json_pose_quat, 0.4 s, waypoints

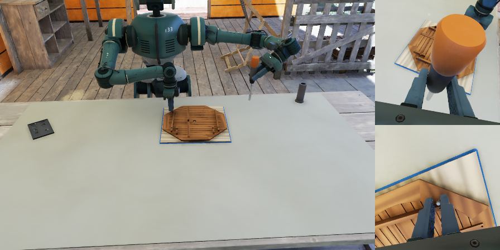R 322 59 47, 0 0 -100, -98 20 0, 11. L 406 442 247, 13 -79 -60, -99 -17 1, 29. Base. Camera 1610 95 793, -83 3 -55, 5 100 -1
{"right": {"position": [0.322, 0.059, 0.047], "rotation": [0.001, -0.632, 0.775, 0.000], "gripper": 0.011}, "left": {"position": [0.406, 0.442, 0.247], "rotation": [0.293, 0.684, -0.575, 0.341], "gripper": 0.029}, "base": [0.000, 0.000, 0.000]}

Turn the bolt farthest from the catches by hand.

{"right": {"position": [0.322, 0.059, 0.044], "rotation": [0.001, -0.630, 0.777, 0.000]}, "left": {"gripper": 0.000}}
